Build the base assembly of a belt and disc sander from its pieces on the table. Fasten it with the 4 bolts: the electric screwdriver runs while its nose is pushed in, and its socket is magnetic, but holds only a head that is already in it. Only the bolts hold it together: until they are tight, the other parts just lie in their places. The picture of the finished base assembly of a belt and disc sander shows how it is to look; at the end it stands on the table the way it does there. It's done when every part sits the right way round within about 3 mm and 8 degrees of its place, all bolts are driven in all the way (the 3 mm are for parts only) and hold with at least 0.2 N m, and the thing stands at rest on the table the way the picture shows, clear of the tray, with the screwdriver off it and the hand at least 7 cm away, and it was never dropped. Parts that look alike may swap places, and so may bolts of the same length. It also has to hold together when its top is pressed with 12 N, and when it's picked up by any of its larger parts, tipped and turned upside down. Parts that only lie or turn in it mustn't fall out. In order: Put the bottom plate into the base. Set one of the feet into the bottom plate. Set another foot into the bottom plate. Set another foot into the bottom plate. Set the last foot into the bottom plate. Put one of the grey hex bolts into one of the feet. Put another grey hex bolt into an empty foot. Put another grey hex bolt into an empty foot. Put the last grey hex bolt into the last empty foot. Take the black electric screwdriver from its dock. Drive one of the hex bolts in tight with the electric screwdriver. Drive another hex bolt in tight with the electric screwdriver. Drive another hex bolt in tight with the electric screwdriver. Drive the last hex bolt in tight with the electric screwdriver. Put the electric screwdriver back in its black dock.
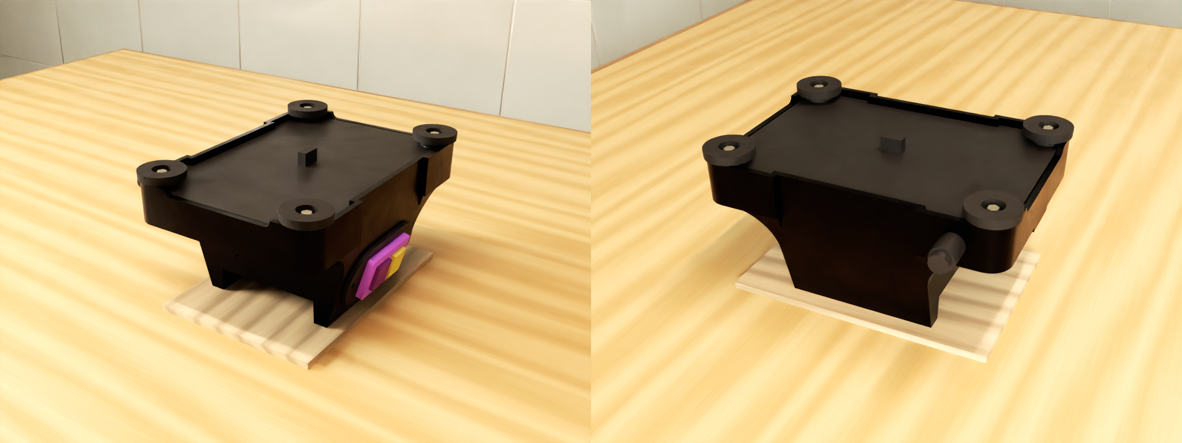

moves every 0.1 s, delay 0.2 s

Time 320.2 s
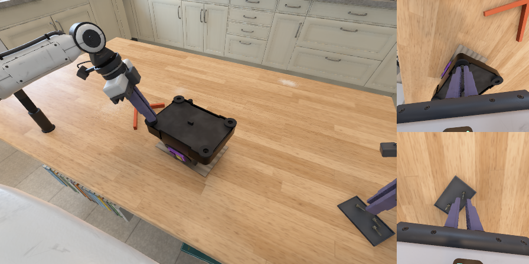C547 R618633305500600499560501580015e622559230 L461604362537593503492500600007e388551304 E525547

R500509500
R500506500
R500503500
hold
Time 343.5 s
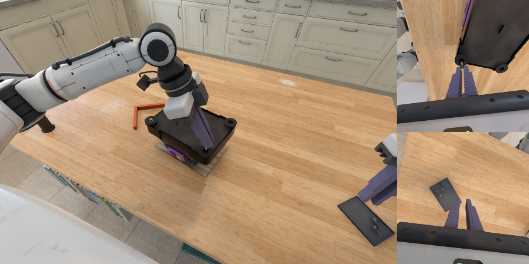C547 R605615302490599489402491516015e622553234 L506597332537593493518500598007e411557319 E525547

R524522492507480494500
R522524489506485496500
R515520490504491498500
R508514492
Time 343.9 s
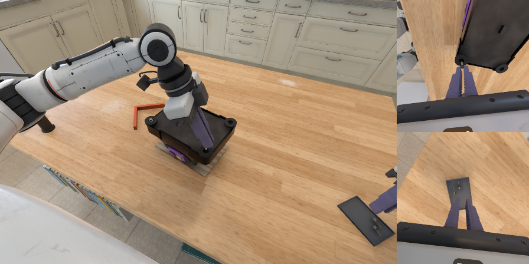C547 R615624298499600498401499485015e625555224 L506597332537593493518500598007e411557319 E525547

R503507496500499499500
R501502499
hold
hold
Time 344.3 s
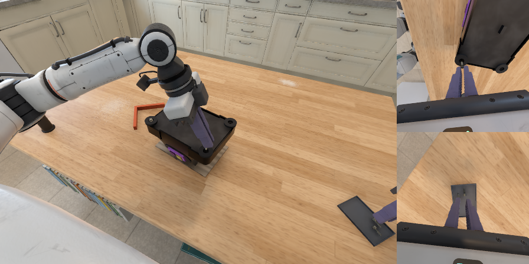C547 R617628296500600499402500482015e626556222 L506597332537593493518500598007e411557319 E525547

hold
R499500500
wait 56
L500500500500501499500
L499501500500501496500
L498503500500500494500
L498504500500499492500
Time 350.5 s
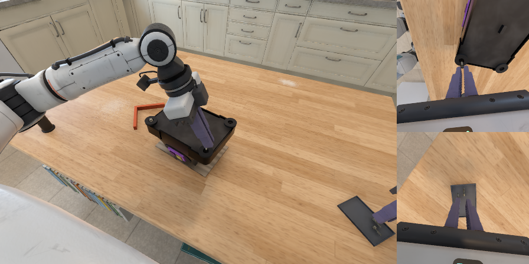C547 R617628296500600499402500482015e626556222 L506597332538592493519500598007e410557318 E525547

L498503500499500492500
L498502500498500491500
L498502501498500491500
L497502501498500490500
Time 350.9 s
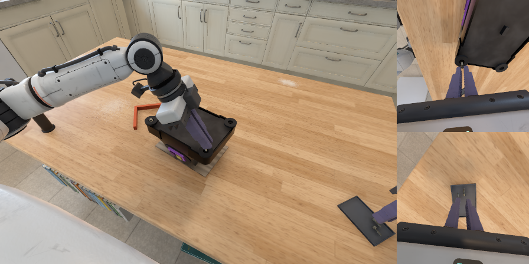C547 R617628296500600499402500482015e626556222 L505599332549587492518499598007e402558313 E525547

L497501500498500490500e481497487
L498501500498500490500
L498502500498500490500
L498502501498500491500
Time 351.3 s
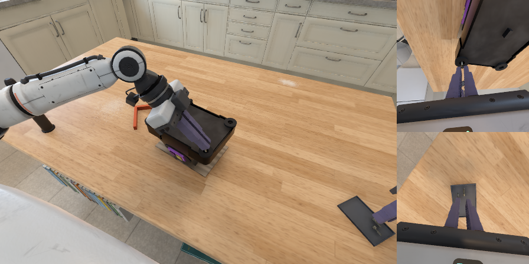C547 R617628296500600499402500482015e626556222 L504599332561579490518499598007e394558308 E525547

L498502501499500495500
L500502501
L500502500
L499502500
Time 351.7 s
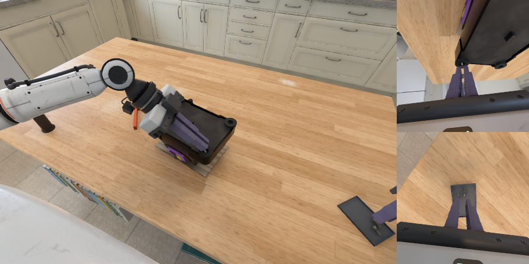C547 R617628296500600499402500482015e626556222 L503600332569572488518499598007e391558305 E525547

L497501500
L497501500500499501500
L500501500501500505500
L503501499502500509500
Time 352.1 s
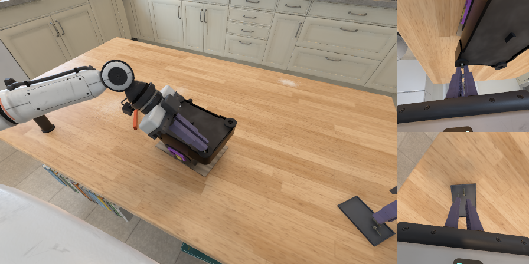C547 R617628296500600499402500482015e626556222 L502601332568572488518499598007e390558304 E525547

L504501500502500510500
L503501499502500510500
L503501499502500510500
L503501499502500510500
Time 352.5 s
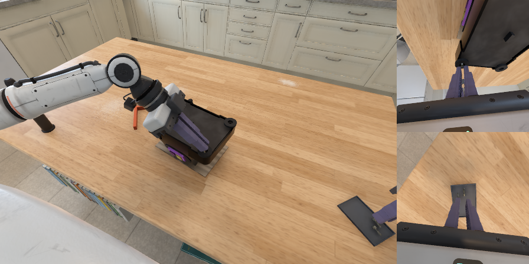C547 R617628296500600499402500482015e626556222 L503601332559580490518499598007e397558309 E525547

L503501500502500510500
L503501500502500510500
L503501499502500510500
L503501499502500509500
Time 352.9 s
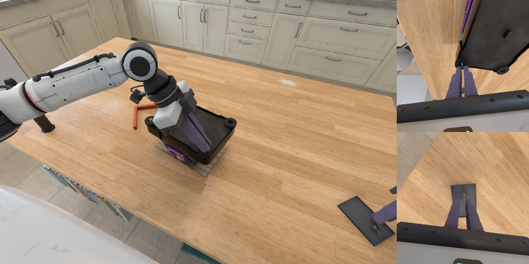C547 R617628296501600499402500482015e626556222 L504602332546589493518499598007e405558315 E525547

L502501500502500505500
L500501500501500502500
L500501500
L500502500
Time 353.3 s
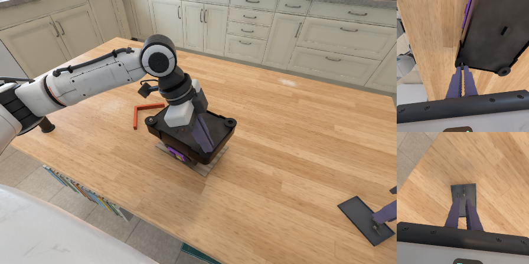C547 R617628296500600499402500482015e625556222 L505602331536593495518498598007e410558318 E525547

L500504500
L500504500
L500503500
hold
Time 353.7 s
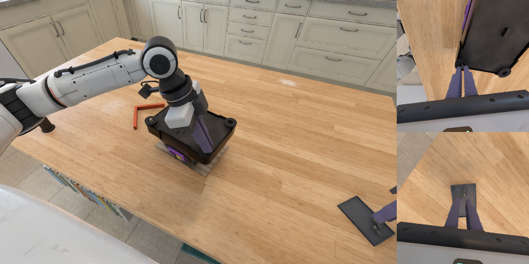C547 R617628296500600499402500482015e626556222 L505603332536593495518498598007e410558318 E525547

hold
hold
hold
hold
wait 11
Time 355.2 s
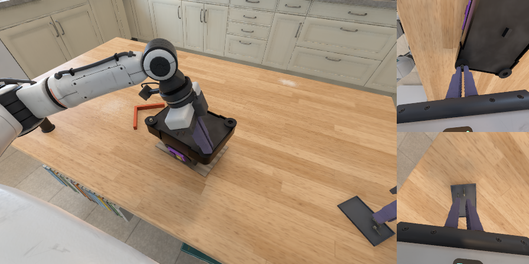C547 R617628296500600499402500482015e626556222 L505604332536593495518498598007e410559318 E525547

hold
hold
hold
hold
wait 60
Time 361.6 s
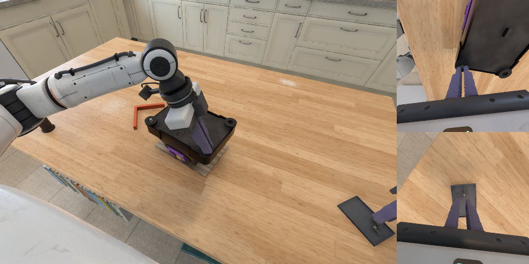C547 R617628296500600499402500482015e626556222 L505604332536593495518498598007e410559318 E525547

hold
R501502498500499500500
R502505493500497500500
R503509487500495500500
R503512483500493500500
R503514485500493500500
R502515491
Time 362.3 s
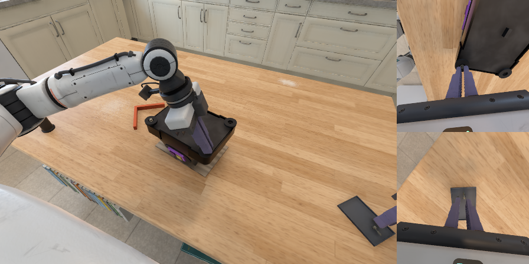C547 R618631292501600499403500476015e627556217 L505604332536593495518498598007e410559318 E525547

R501513498
R500510500
R500506500
hold
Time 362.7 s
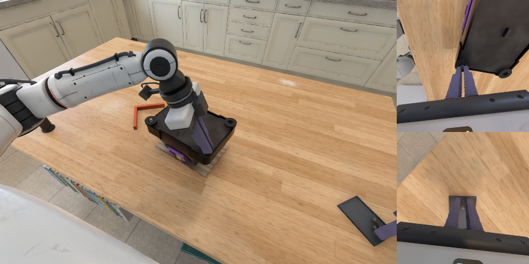C547 R619636289501600499404500472015e626558215 L505604331536593495518498598007e410559318 E525547

hold
R500500500500500500484
hold
hold
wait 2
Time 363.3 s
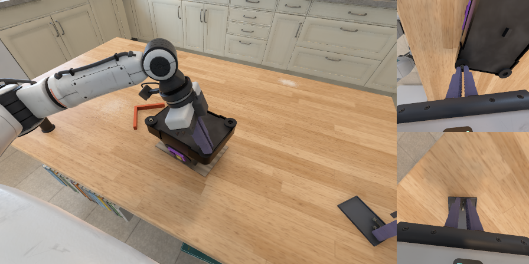C547 R619637289501600499404500472014e626558215 L505604332536593495518498598007e410559318 E525547

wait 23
L500500500500500500514
L500500500500500500510
hold
hold
hold
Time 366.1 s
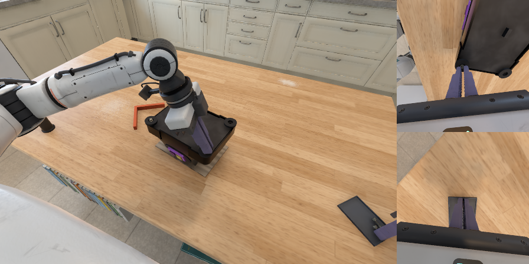C547 R619637289500600499404500472003e626558215 L505604331536593495518498598007e410559318 E525547

hold
hold
R500496500 L500495500
R500488500 L500488500
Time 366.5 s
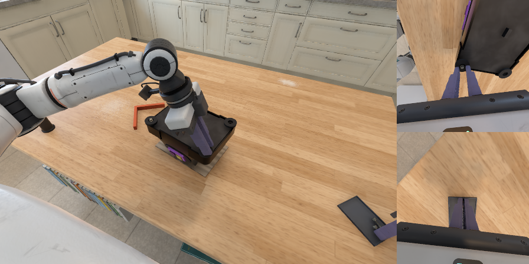C547 R619637289500600499404500472003e626558215 L505604331536593495518498598017e410559318 E525547

R494478503500499501500 L504482501497497500500
R485471507501499503500 L510478504492493501500
R474469512502498505500 L514480506487489502500
R465471517502497507500 L518485507484486503500
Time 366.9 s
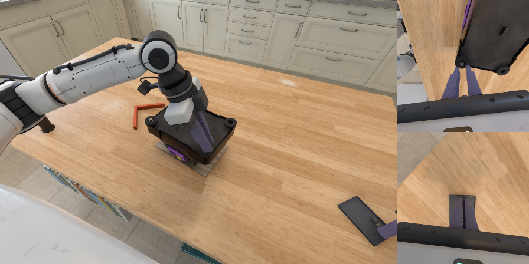C547 R617631290499600499404499471003e627556216 L506598332536593493515501599017e414556320 E525547

R458475520503496509500 L520490507482484504500
R455477523504495510500 L520492507481483503500
R455480523504495510500e494499521 L521493507481483503500
R455481524504496510500 L521494508481483503500
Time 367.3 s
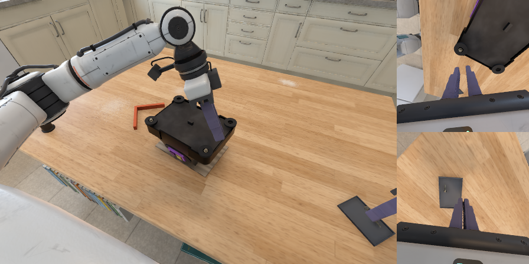C547 R601618297488599503406490466003e626556222 L514592335535591478493526596017e426555325 E525547

R455482524504496510500 L521495508482483503500
R455482523504496510500 L522496508482483503500
R455481524504496510500 L523495508481483503500
R455482526504495510500 L523495507481483503500
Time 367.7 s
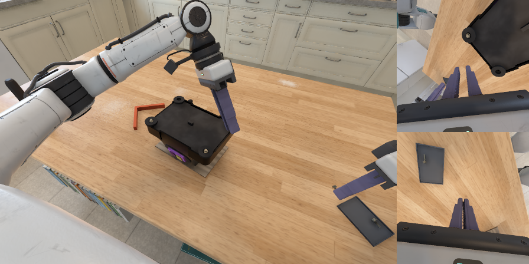C547 R581611307474596507411479459003e622557232 L524589338539584462468551580017e438555326 E525547

R455481527504495510500 L524496507482483503500
R456480527504496510500 L525498507482482503500
R461481527504497508500e484497526 L525499505483483503500
R467482527503498506500 L525500502484485503500
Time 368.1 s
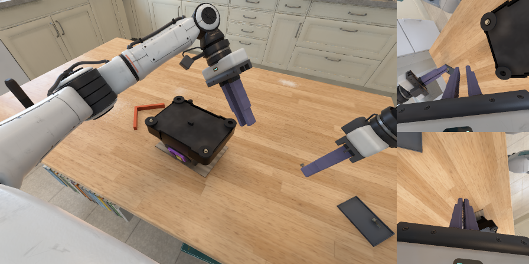C547 R561602318459591510418468452003e615558244 L534587342547573450448569551017e449555326 E525547

R477485523502499504500 L522502498489489502500
R487489517 L515505493494494501500
R494493510 L508505493
L503503497499499500500
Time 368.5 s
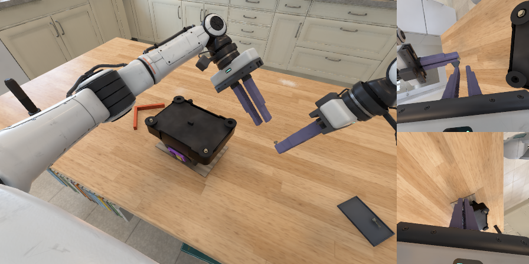C547 R548595329452587511423463448003e608555254 L544588342555563446438575525017e456556325 E525547

R500500501
L500500500
hold
hold
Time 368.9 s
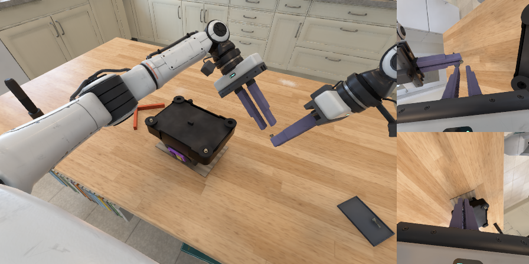C547 R547594331452587512423464448003e607555255 L545589340555563445438575522017e456557325 E525547

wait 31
L501501498501501498500
L502502496502503497500
L502502495503504496500e496502500
L503502494502504495500
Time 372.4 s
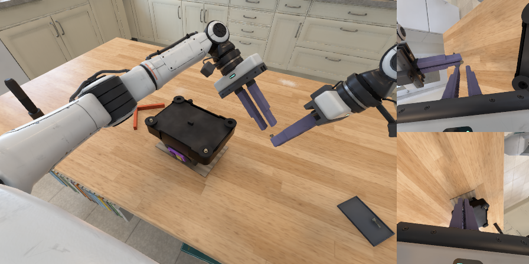C547 R547594330452587512423464448003e607555255 L546589340556562445440576525017e455558325 E525547

L502502494501503496500
L502503494501501498500
L502503495501500499500
L502503496
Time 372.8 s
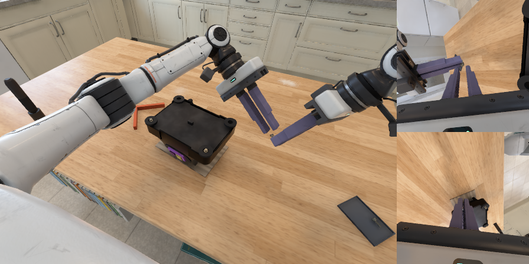C547 R547593330452587512423464448003e607555255 L547590337557561444445578529017e454559325 E525547

hold
hold
L500500500500500500483
hold
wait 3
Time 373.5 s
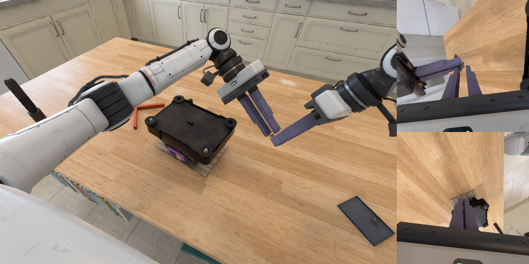C547 R547593330452587512423464448003e607555255 L547591336557561445445578530017e453560324 E525547

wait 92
R500500500500500500514
R500500500500500500512
hold
hold
hold
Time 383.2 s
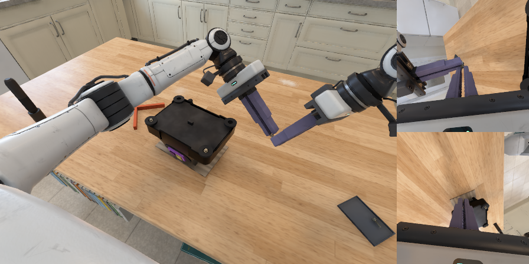C547 R547593330452587512423464448003e607555255 L547591336557561445445578530007e453560324 E525547

hold
hold
R502496499 L498497504
R506490498 L496494510
R516486495500500499500 L491490518501499501500
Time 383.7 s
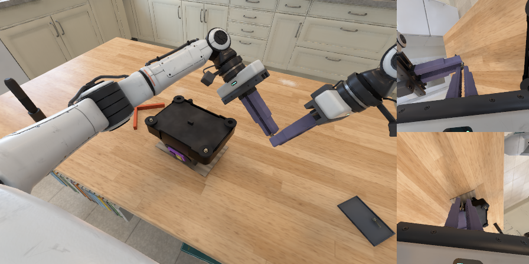C547 R547593330452587511423464448015e607555254 L547591336557561445445578530007e453560324 E525547

R526487492499500498503 L484489526503496504500
R536496488498501495500 L476491532506491508500
R543508485497502493497 L471495534509487511500
R545516484497502491500e515495482 L468498534511484513500
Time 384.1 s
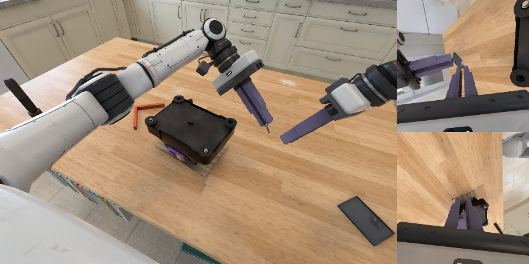C547 R556588328454588511422465449015e611552251 L542586345557565449441575530007e451554326 E525547

R545521484497502490493 L467499531511483514500e469485504
R545523484496502490500 L467500529511483515500
R544525484496502490500 L466501529511483515500
R543526485496502490500 L466502528511483514500
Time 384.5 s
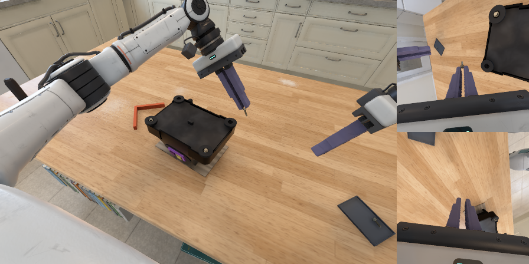C547 R576596321466594509416474453011e617551243 L528586359551582474421557523007e438549328 E525547

R542527484497502489500 L465502527511483514500
R541527483497503489503 L464502527511483515500
R540527482497503490500 L463502526511483515500
R539529482496502490500 L463503526512483514500e489489499
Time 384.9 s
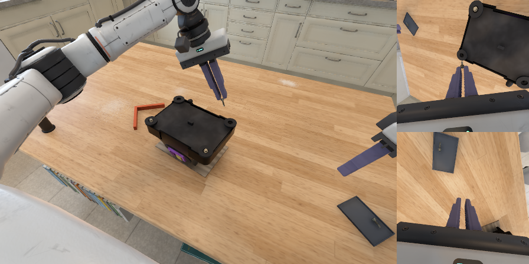C547 R595607314481598505411485456011e621552236 L513587371535593500407535508007e431544328 E525547

R538530481496502490495 L462504526512483514500
R533528482497502492500 L461505526511483515500
R527527483498502494500 L461507526511483515500
R518521487499501496500 L464510524510485513500
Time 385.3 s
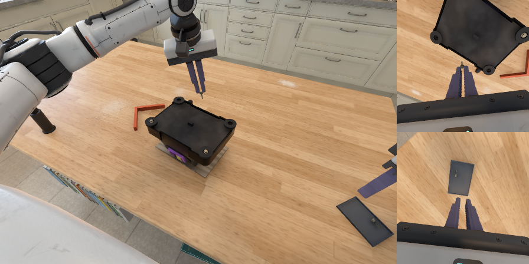C547 R612621307495600500408496460014e623555231 L496589383511597523402515487007e427542327 E525547

R510515490 L468516521508489510500
R504508494 L478518514505493506500
R502503498 L489517507
L497510502
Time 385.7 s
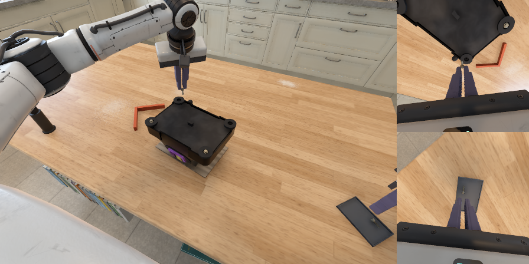C547 R618629301500600499408499461009e624557226 L481595392489593535405500469007e427543327 E525547

L499504500500500500500
hold
hold
hold
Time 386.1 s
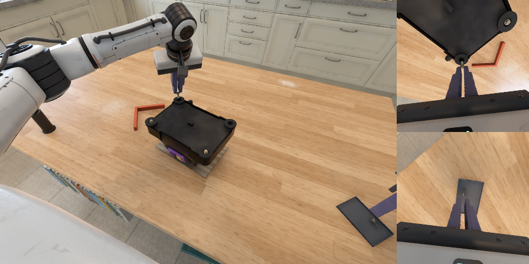C547 R619629301500600499408500461009e624557226 L480598393487592536406500467007e426544327 E525547

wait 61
L501502499501500500500
L502503497
L501503497504500501500
L500502498509500503500
L500502499512500504500
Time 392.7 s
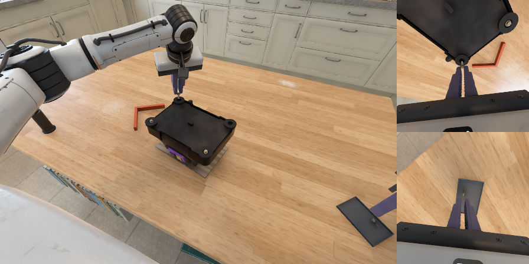C547 R619629301500600499408499461009e624557227 L480599392487592538406500467007e425545326 E525547

L500502499512500504500
L500503498510500503500
L501502498509500503500
L501502498509500503500
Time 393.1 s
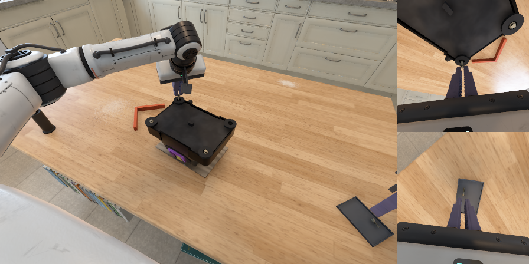C547 R619629301500600499408499461009e624557226 L480600392482583553405501467007e423547325 E525547

L501502497509500503500
L500502498509500503500
L501501498508500503500
L501502498505500502500
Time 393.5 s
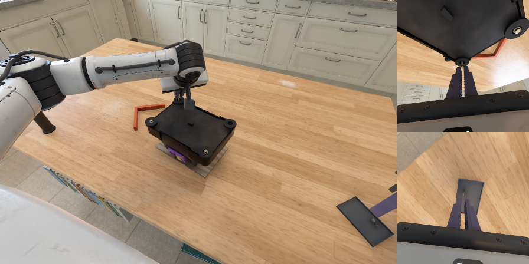C547 R619629301500600499408499461009e624557227 L481601391479574563405501468007e423549325 E525547

hold
L500502499
L500502499
L501502498
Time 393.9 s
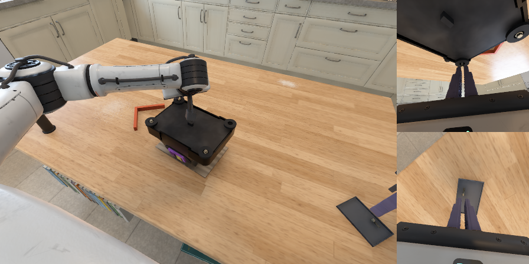C547 R619629301500600499408499461009e624557227 L481602390477570568405501468007e423550325 E525547

hold
L500501500496500499500
L499500502491500497500
L499500503489499496500
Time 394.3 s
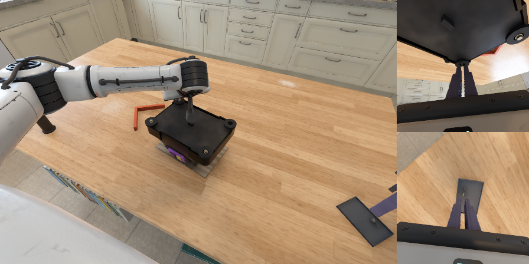C547 R619629301500600499408500461009e624557227 L481602390477570568405501468007e423550325 E525547

L499500504491500497500
L500501504492500497500
L499501504492500497500
L499501503491500497500
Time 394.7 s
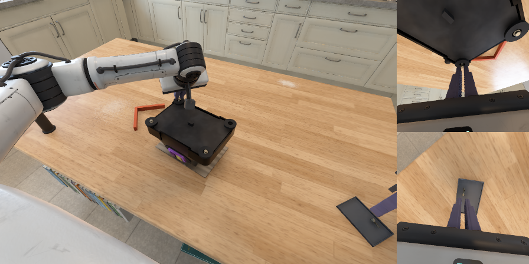C547 R619629301500600499408500461009e624557227 L481602391481580556405500467007e423549325 E525547

L499500503491500497500e502493502
L499500503491500497500
L499501503491500497500
L500501502494500497500
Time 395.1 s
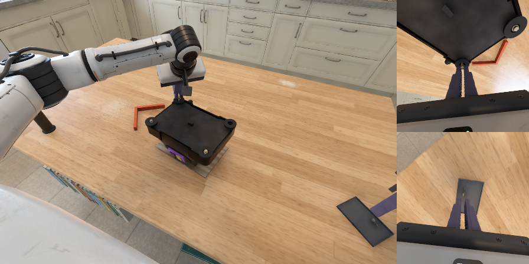C547 R619629301500600499408500461009e624557226 L480602392485588545406500467007e425546326 E525547

hold
L499501500
L499503500500500500500
L500504500
